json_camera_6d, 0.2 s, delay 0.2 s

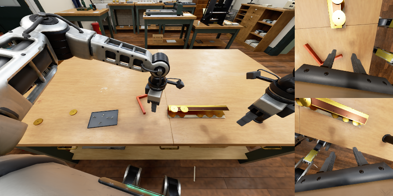R 364 74 361, 0 67 75, 86 -38 34, 56. L 38 34 469, 0 66 75, -29 72 -64, 48. Base. Head 14 48. Camera 475, 0 -67 -74
{"right": {"position": [0.364, 0.074, 0.361], "rotation": [-0.513, -0.641, 0.571, 0.858, -0.382, 0.342], "gripper": 0.056}, "left": {"position": [0.038, 0.034, 0.469], "rotation": [0.958, 0.214, -0.188, -0.285, 0.717, -0.636], "gripper": 0.048}, "base": [0.000, 0.000, 0.000], "head": [0.243, 0.838]}

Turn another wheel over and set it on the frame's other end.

{"right": {"position": [0.364, 0.074, 0.361], "rotation": [-0.513, -0.641, 0.572, 0.858, -0.383, 0.342], "gripper": 0.056}, "left": {"position": [-0.052, 0.041, 0.471], "rotation": [0.989, 0.115, -0.097, -0.151, 0.735, -0.661], "gripper": 0.048}, "base": [0.000, 0.000, 0.001], "head": [0.240, 0.838]}
